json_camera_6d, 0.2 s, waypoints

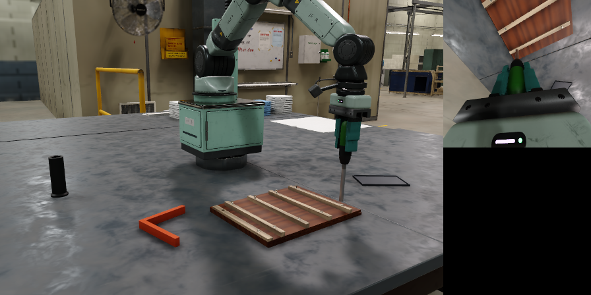R 303 -6 883, 0 97 23, -30 -22 93, 29. Camera 371, 0 -97 -22
{"arm": {"position": [0.303, -0.006, 0.883], "rotation": [-0.953, 0.066, -0.297, -0.304, -0.218, 0.927], "gripper": 0.029}}

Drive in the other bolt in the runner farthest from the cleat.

{"arm": {"position": [0.288, -0.024, 0.901], "rotation": [-0.953, 0.066, -0.296, -0.303, -0.218, 0.928], "gripper": 0.000}}
